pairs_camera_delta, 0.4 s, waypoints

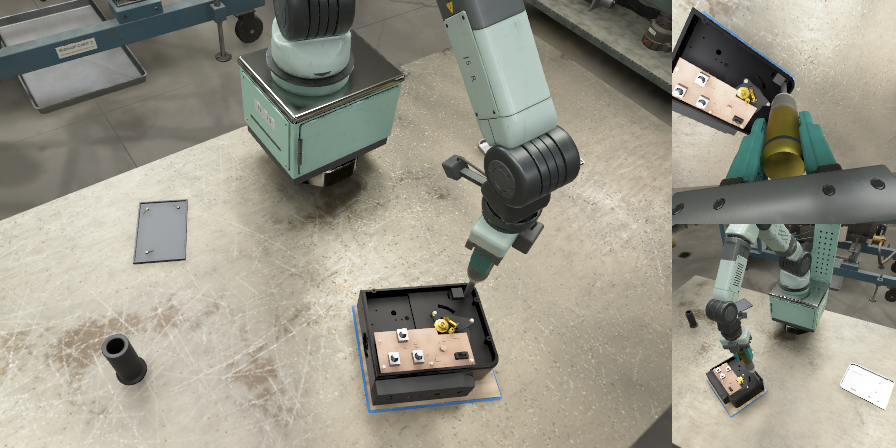R 221 43 732, 6 47 88, 60 -72 35, 33. Camera 829, 8 -60 -80

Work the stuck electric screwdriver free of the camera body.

position x=-2 y=+1 z=+0 rotation rx=+2.2 ry=+1.2 rz=-0.7 grip=-33
